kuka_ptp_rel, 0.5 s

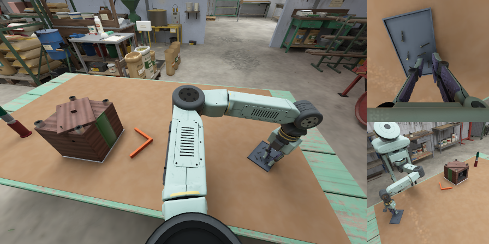R joints -15 101 93 104 80 85 -38, 626 -299 33, 0 0 -100, -76 -65 0, 20. Torso joints 579. Base. Head 10 43. Camera 238 14 554, 72 12 -68, 17 -99 0

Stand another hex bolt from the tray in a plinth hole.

PTP_REL {A1 -0.26, A2 0.49, A3 0.71, A4 1.36, A5 -0.24, A6 -0.55, A7 -8.93}
GRIP(10.3)
